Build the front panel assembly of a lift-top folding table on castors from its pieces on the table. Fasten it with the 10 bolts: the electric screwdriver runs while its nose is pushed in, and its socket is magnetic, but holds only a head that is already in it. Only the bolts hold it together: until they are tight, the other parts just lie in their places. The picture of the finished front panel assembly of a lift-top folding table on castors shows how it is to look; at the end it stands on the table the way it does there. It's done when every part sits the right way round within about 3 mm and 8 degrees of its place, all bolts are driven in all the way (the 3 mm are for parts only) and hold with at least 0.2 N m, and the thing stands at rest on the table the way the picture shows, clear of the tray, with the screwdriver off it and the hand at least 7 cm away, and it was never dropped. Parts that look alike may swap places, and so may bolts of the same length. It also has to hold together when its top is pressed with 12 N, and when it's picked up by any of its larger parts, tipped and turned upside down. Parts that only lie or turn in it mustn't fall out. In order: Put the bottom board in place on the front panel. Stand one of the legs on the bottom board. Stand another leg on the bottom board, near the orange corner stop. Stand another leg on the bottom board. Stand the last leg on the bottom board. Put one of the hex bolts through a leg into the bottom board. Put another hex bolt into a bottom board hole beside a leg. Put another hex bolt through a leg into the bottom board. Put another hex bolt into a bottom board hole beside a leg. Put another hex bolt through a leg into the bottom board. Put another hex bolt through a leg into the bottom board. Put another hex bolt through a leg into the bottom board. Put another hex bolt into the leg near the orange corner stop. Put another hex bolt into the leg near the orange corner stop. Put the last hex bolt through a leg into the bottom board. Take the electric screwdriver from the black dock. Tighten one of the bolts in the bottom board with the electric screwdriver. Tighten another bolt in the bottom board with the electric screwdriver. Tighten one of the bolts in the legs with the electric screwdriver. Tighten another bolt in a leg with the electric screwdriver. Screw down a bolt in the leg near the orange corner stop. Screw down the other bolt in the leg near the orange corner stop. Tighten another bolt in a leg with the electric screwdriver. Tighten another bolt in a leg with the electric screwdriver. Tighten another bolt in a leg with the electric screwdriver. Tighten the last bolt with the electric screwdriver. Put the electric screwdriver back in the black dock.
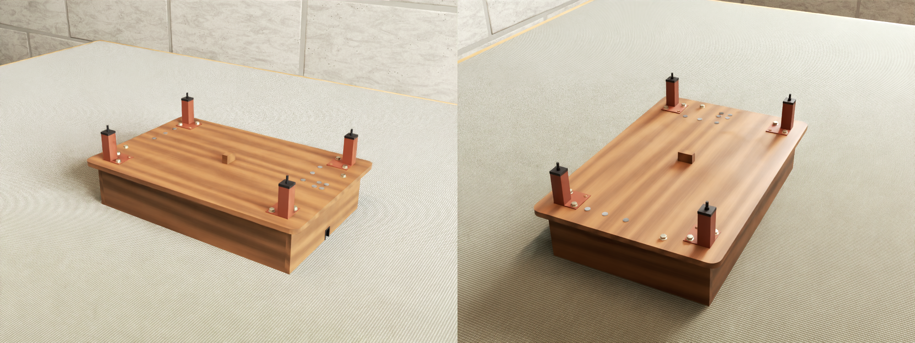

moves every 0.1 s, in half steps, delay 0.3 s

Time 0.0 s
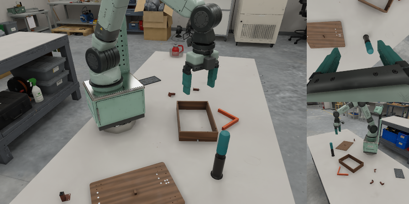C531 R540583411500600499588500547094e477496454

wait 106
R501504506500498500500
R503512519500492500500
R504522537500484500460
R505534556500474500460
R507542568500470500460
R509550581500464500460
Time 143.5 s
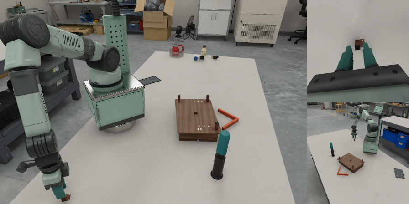C531 R418663366500600500472500596028e408534406

hold
hold
R502500502500500500480
hold
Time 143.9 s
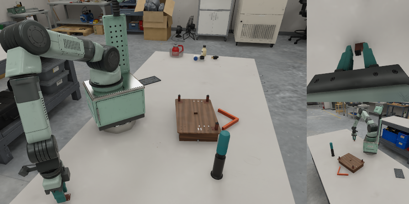C531 R417667366500600500475500597028e408537404

R500500500
hold
hold
hold
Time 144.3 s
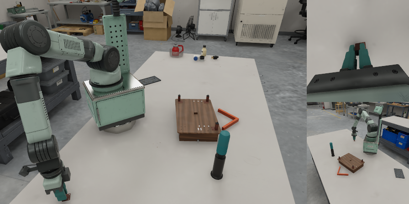C531 R418667366500600500475500597013e409537404

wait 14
R502488500
R504470503
R516454511500502500500
R535444524
R556450540500504500500
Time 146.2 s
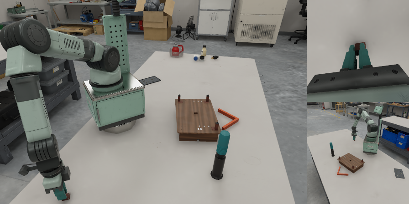C531 R418665366500600500475500597013e409536404

R576468553500506500500
R586480557502506500500
R591486553502506500500
R593486554500508500500
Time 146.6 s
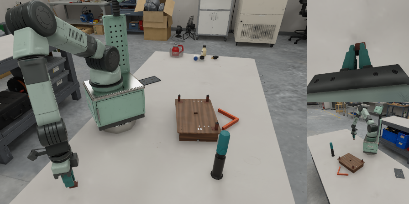C531 R430654374500600499478501598013e418522409

R595486554500508500500
R595486552500506500500
R595486552500506498500
R591488553502506498500
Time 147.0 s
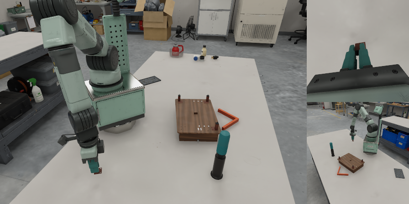C531 R450651386500600499483501599013e438515411

R594488556502506500500
R588488555500506500500
R588488559500508500500
R589486565500508500500
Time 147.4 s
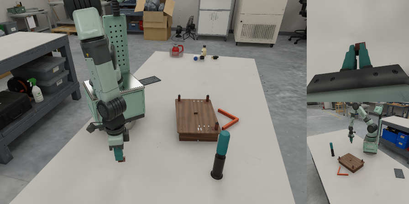C531 R472648398500600500488500599013e457511416

R586486567500506500500
R586486567500506498500
R584488568500506498500
R580488570502506500500
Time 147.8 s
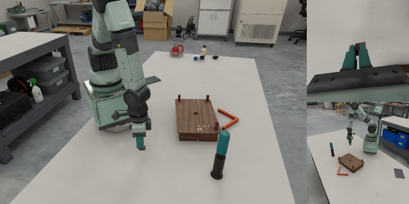C531 R488645410500600499493501600013e470509424

R578486569502506500500
R582486570500506500500
R582488568500506498500
R578492567500506500500
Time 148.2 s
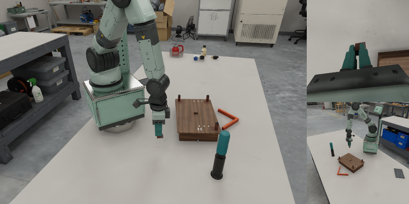C531 R509642427500600500498500600013e485506438

R571498560500506500500
R557512548
R541530535500502498500
R523538520
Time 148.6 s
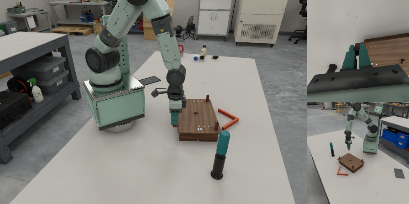C531 R526640441500600499503501600013e495507450

R509530508500502500500
R502520502
R500510500
R502506500
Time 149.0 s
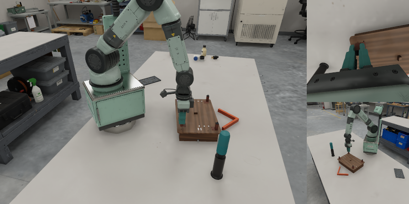C531 R532647446500600499505501600013e503513452

hold
hold
hold
hold
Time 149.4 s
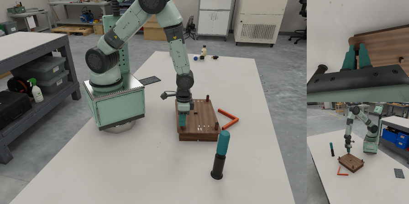C531 R533649447500600500505500600013e504514452

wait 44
R500502500
R502504500
R502506500
R500508500
R500506500
R500504500
hold
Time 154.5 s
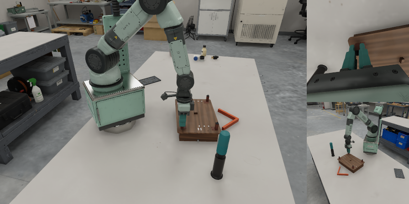C531 R533650447500600500505500600013e505515452

R500502500
R500502500
R500502500
R500502502
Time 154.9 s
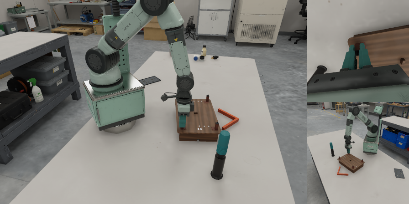C531 R533651447500600499505501600013e505515452

hold
R498500502
R498500500
R498502498
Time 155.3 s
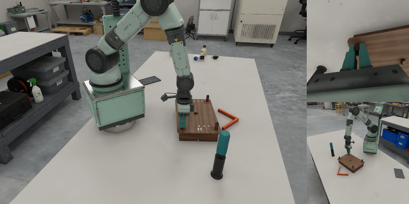C531 R533651447500600499505501600013e506515452

hold
R501500496
R503500496
R502502498
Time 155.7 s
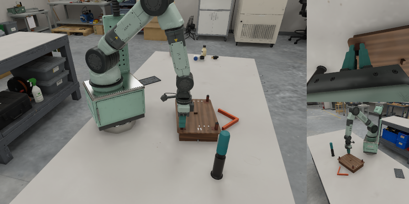C531 R533651447500600500505500600013e506516452

R502502502
hold
hold
R500502502
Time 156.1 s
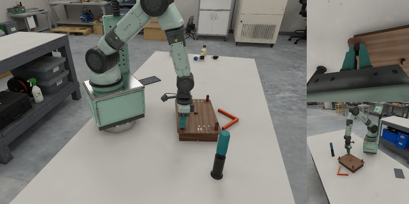C531 R533651446500600500505500600013e506516452

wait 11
R500502500500500500515
R500502500500500500513
hold
hold
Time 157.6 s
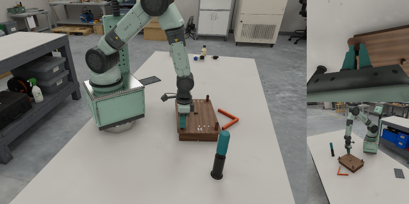C531 R533651447500600499505501600013e506516452

R500498500
R500488500
R500476500
R500466500
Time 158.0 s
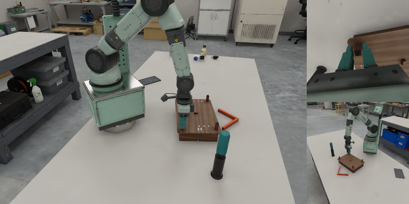C531 R533651447500600499505501600026e506516452

R500464500
R500470500
R500478500
R500486500
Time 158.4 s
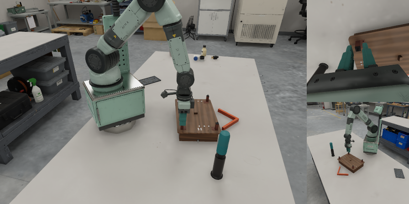C531 R533644447500600499505501600026e501511453

hold
hold
hold
hold
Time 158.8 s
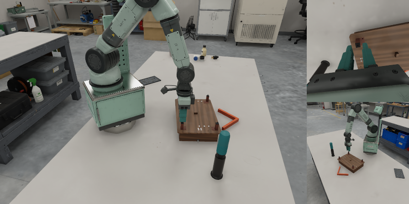C531 R533641447500600499505501600026e499509453

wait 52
R499494504
R498480512500496500500
R497472530500488500500
R492478560500478500500
R488486585500470500500
R484498601500464500500
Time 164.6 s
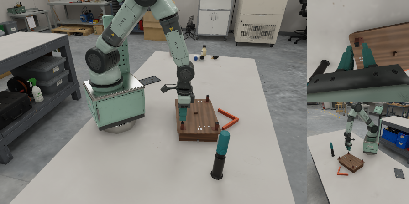C531 R533638448500600499503501600026e496506456

R486504589500468500500e506496539
R492504547500482500500e502502500
Re499506469
R500500500e497508457
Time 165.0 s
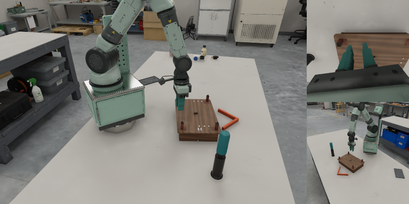C531 R530636468501600499479501598026e496503466

Re496510453
Re496512451
Re496514449
Re497518447
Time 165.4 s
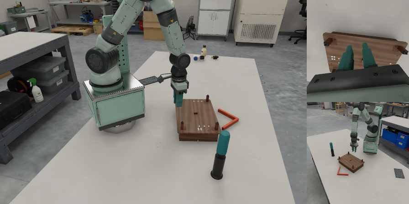C531 R529637471501600499474501597026e496505458

Re496522441
Re496528437
R500500500500500500488e495532432
R494502527500490500500e506526464
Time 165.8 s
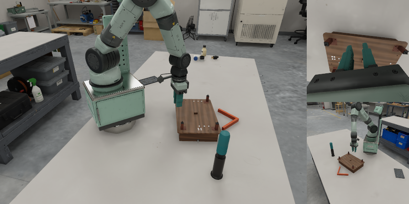C531 R530637471501600499475501597026e495508446

R481504570500474500500
R472506597500464500500
R469506604500462500500
R467506602502462502500e542510555
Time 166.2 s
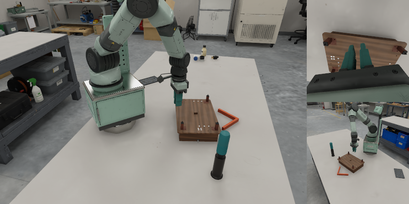C531 R529637475501600499469501595014e497513440

R465506602502462502500
R465506604500464500500e540516565
R465508604500462500500
R465508604502462500500
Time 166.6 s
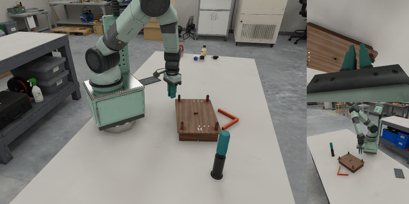C531 R522638498500600499443501582014e506515454

R467506604500462500500
R469506602500462500500
R469506600502462500500e528534576
R471506605502462500500
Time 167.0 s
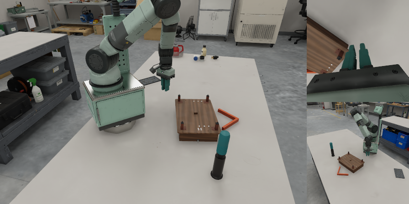C531 R514640521501600499422501562014e514520471

R471508605500462500500
R471508605500462500500
R470506607502462500500e511544581
R471506605502462500500
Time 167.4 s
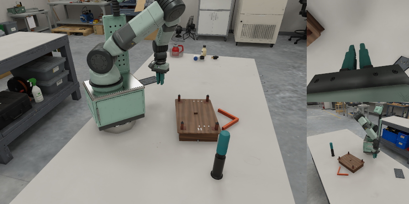C531 R508641544501600500407501537014e519527489

R471506603500462500500
R473506603500462500500
R473504605502462498500e487548579
R473504603502462498500
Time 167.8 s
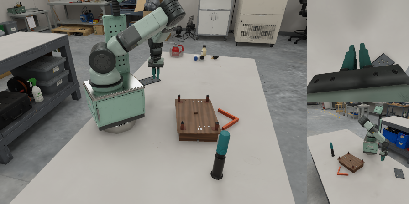C531 R501643568500600500400500508014e520537507

R471506603500462500500
R472508599500464500500
R474508595502466500500
R481508582502470500500e470544558
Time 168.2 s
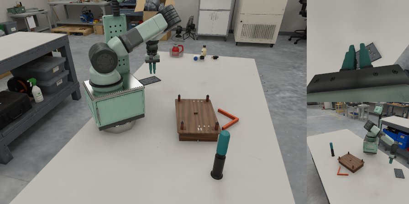C531 R495644591501600500402501479014e516547525

R483506568500476498500
R485504554500480498500e475536539
R489502541502484500500e488538524
R494502527502490500500
